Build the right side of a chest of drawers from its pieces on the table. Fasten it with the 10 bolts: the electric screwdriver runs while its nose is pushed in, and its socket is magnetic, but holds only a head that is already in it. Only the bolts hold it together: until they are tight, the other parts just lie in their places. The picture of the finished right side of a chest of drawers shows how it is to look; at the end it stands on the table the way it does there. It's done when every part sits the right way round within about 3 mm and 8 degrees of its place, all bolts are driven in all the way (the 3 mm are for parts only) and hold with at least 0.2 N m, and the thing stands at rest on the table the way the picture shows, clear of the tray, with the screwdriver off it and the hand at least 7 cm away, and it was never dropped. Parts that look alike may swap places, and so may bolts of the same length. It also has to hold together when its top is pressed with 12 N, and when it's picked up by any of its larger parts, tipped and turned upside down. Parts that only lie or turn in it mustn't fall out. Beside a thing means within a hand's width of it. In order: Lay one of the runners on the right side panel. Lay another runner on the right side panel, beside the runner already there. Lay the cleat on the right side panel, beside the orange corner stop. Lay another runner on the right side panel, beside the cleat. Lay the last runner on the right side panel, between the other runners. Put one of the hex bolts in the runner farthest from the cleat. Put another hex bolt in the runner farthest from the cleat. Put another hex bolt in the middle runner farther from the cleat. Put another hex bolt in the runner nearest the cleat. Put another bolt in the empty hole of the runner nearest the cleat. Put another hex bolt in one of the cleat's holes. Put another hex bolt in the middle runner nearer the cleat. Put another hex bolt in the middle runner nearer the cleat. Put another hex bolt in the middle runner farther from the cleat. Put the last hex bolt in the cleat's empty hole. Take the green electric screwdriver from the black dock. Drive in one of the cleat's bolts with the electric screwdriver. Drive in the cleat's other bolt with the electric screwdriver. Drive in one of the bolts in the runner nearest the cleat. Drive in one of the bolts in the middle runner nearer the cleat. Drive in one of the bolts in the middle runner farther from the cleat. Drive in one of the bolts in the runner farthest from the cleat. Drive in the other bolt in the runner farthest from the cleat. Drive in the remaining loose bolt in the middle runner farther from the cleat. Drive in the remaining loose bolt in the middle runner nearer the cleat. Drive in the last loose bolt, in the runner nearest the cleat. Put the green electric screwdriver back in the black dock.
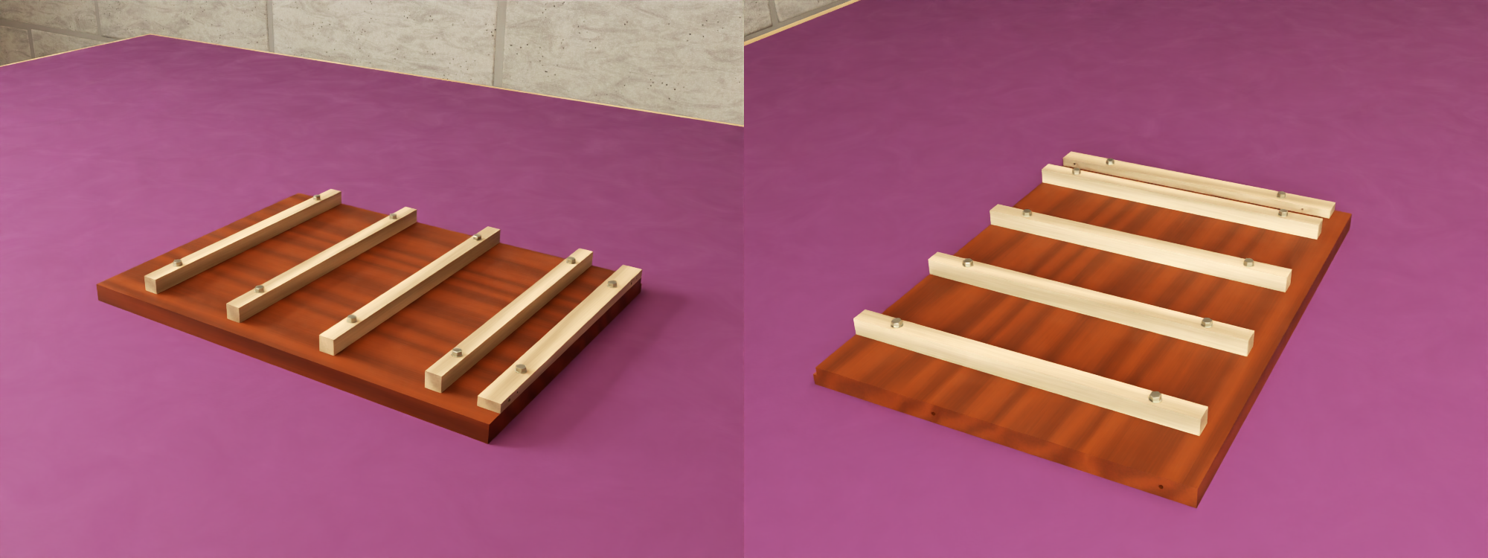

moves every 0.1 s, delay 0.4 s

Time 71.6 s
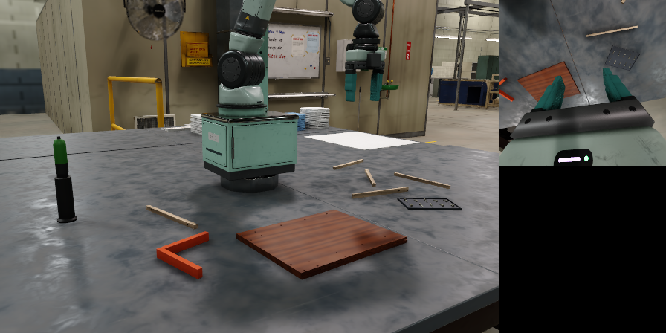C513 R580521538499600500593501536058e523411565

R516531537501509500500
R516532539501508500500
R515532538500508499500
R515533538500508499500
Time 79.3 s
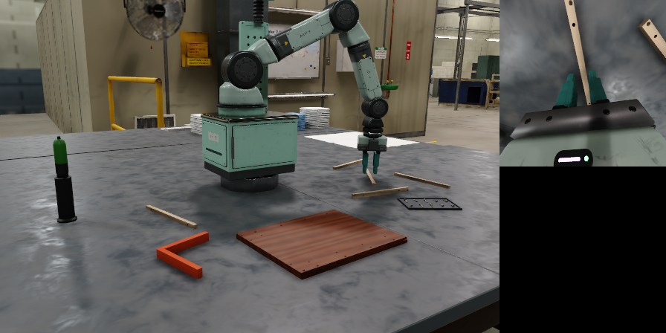C513 R608587606500600500599500485025e574456601

R497500500
R496497500
R495496501
R494496501
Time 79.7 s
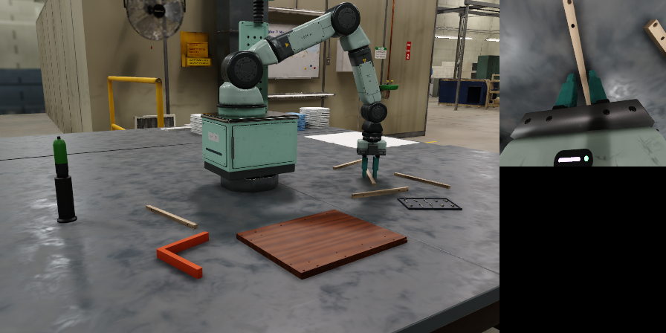C513 R608591606500600500599500485025e575458601

R493496501
R493497501
R493499502
R493500502
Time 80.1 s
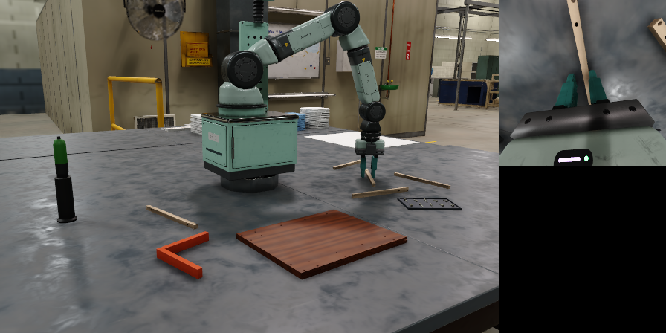C513 R606590606500600500599500485025e574456602

R494500501
R497498500
R500497500
R505497499
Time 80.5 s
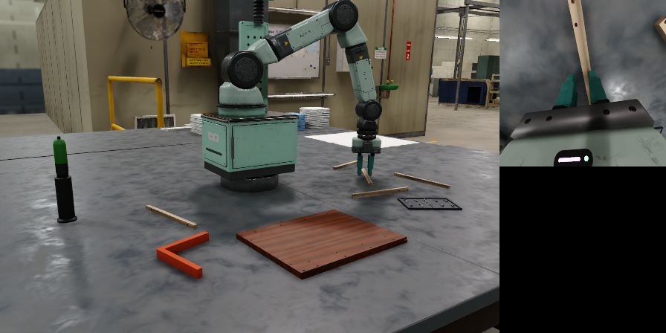C513 R603589607500600500599500485025e573455602

R509498498
R507499499
R503500500
hold
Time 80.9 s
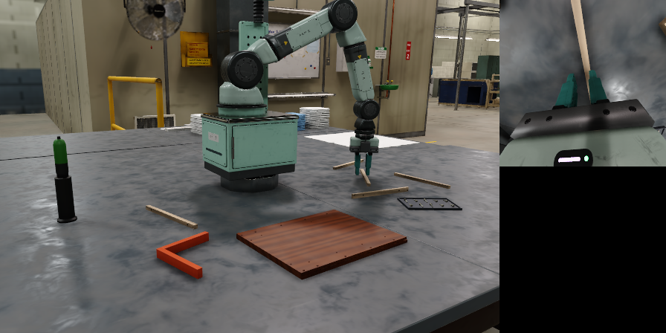C513 R602588607500600500599500485025e572454602

hold
hold
hold
hold
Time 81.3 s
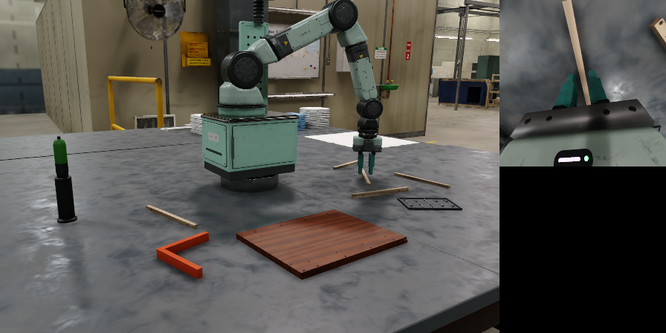C513 R605588607500600500599500485025e573454602

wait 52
R498503500
R497506501
R497508501
R499508500
R499504500
R497500500
R495498501
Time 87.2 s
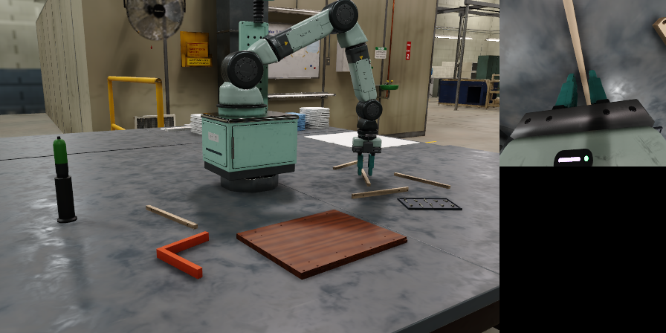C513 R604590607500600500599500485025e573456602

R495496501
R494496501
R494496500
R494497501
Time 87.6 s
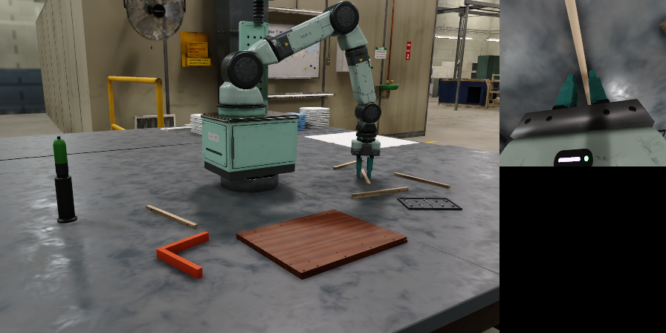C513 R603591607500600500599500485025e573456603

R494498501
R493499501
R494499501
R497498501
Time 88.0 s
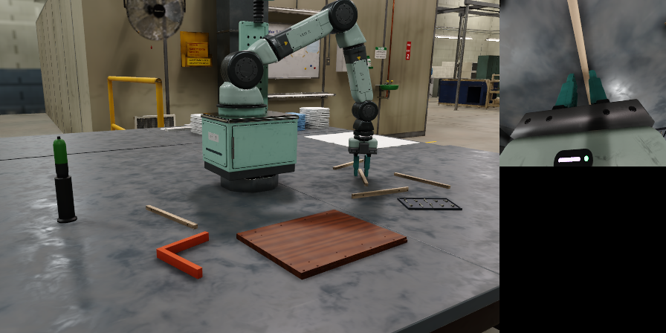C513 R600589607500600500599500485025e572454603

R500497500
R506497499
R510498498
R507499499
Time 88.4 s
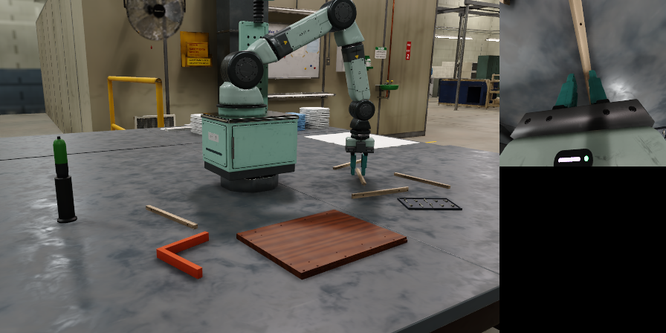C513 R598589608500600500599500485025e571453603

R503500500
hold
hold
hold
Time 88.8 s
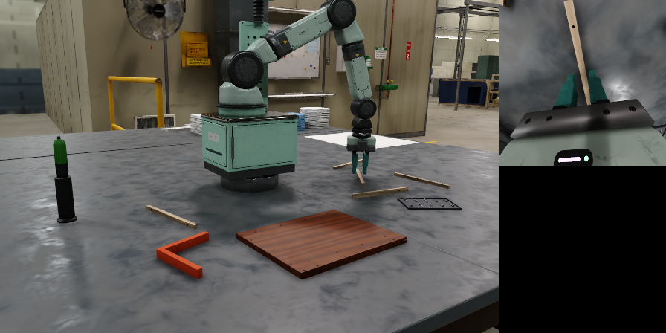C513 R601588607500600500599500485025e571453603

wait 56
R499502500
R498505500
R497508500
R499509499
R500508499
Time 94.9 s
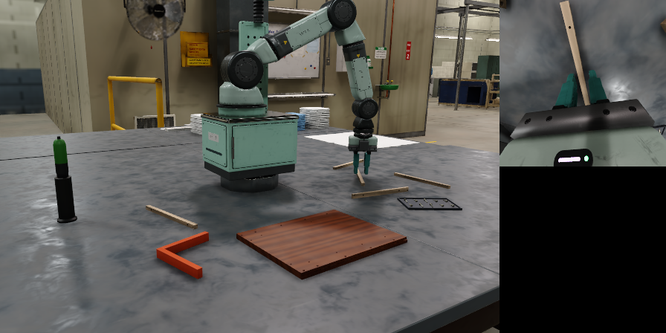C513 R601588607500600500599500485025e572453603

R500504500
hold
R500500500500500500475
R500500500
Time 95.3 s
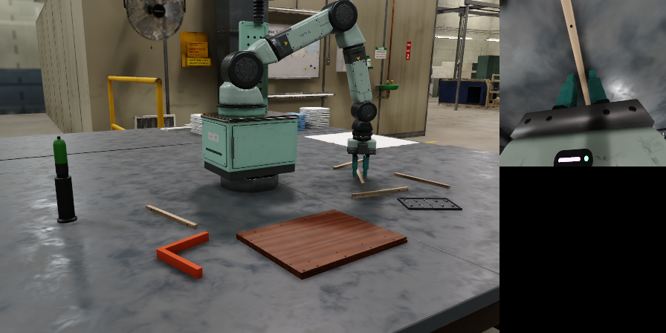C513 R600591607500600500599500485025e573456603

hold
hold
hold
hold
hold
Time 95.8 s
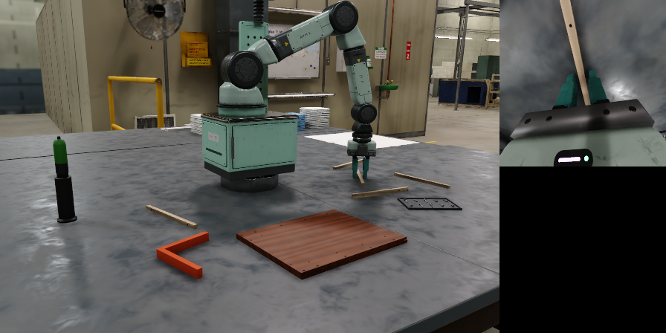C513 R600592607500600500599500485017e573456603

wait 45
R500497500
R500490499
R499482493500499500500
R495475481500497500500
R491473469500495500500
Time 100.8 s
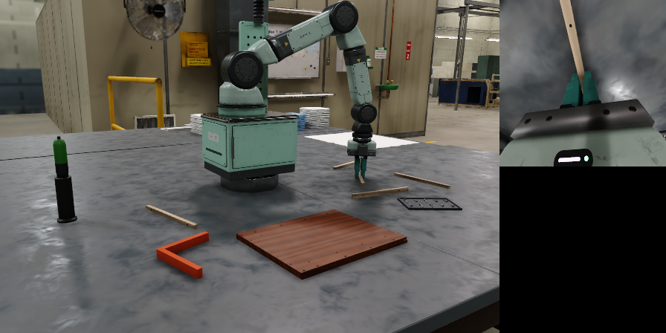C513 R600591607500600500599500485009e573456603

R489476461500493500500
R487481454500492501500
R485486450500491501500
R485489447500491500500
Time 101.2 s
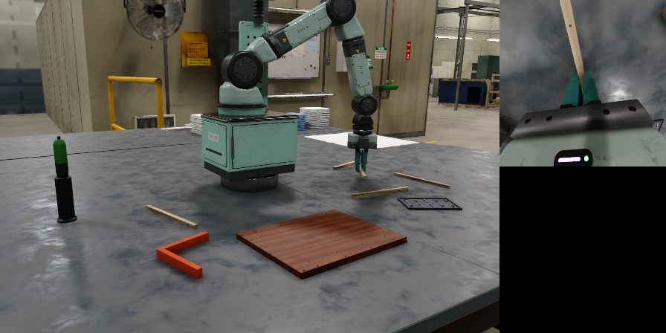C513 R598581600501600500599499489009e569446596

R486490447500491500500
R487491448499491500500
R487493447499491500500
R486495446500492501500
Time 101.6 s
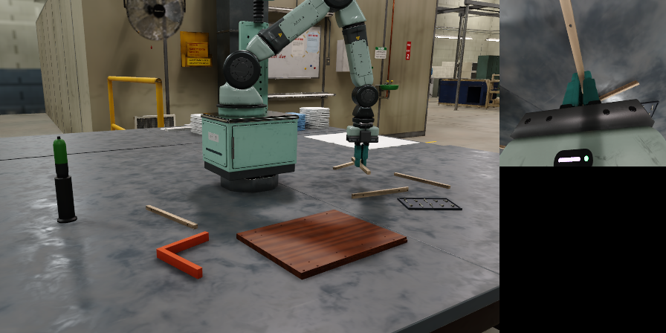C513 R592575578500600501600500502009e565439579

R485496445500492501500e483498454
R485498446500491500500
R485501446499491500500
R485503446499491500500
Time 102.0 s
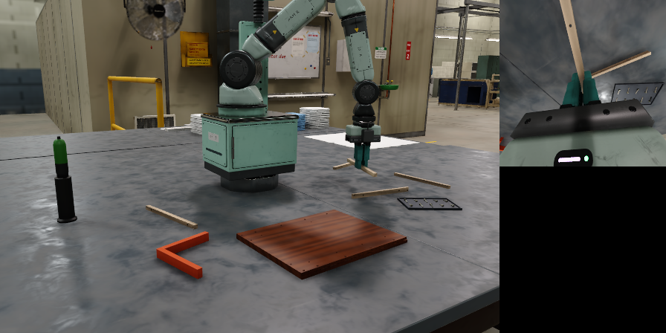C513 R586571555500600501599500515009e559436560

R486503447500491500500
R485504446500491500500
R485506448500492500500
R485507450499492500500
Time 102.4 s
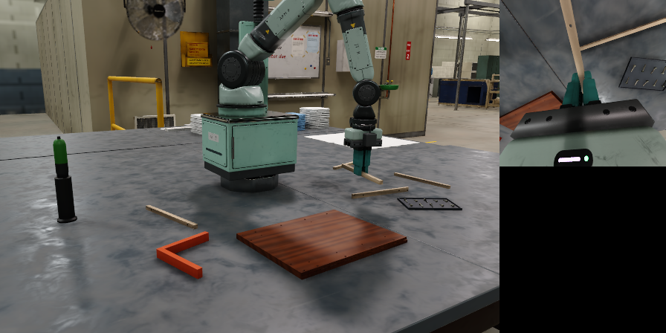C513 R579572532500600500596500529009e551437542

R485508449499491500500
R486511449500491500500
R487515450500492500500
R489518456500493500500
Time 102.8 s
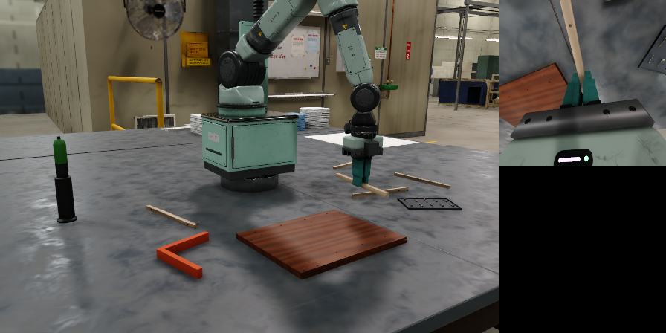C513 R573574509500600500591500541009e542442526

R491519466499495500500
R493518478499496500500
R496515488
R499512495
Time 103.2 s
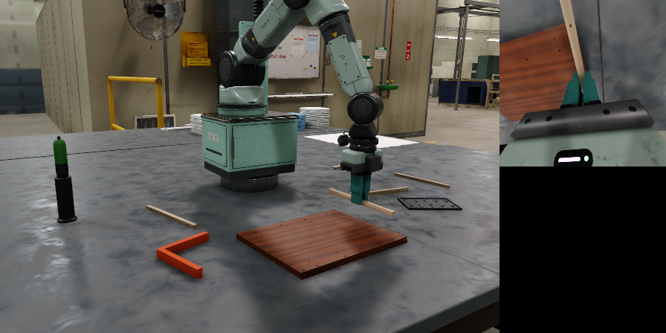C513 R567580488500600501586500552009e533451512

hold
R500501500
hold
hold
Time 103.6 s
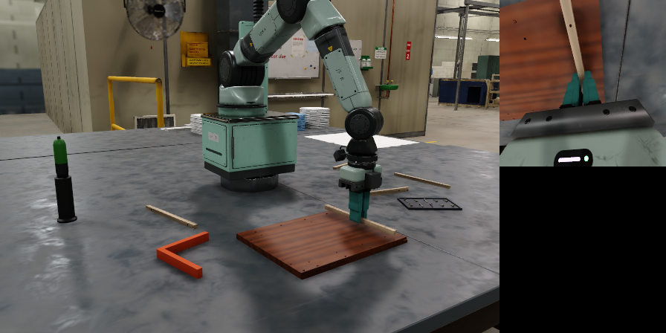C513 R565587481500600500584500555009e532458507

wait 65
R500501499
R501502499
hold
R500502500
hold
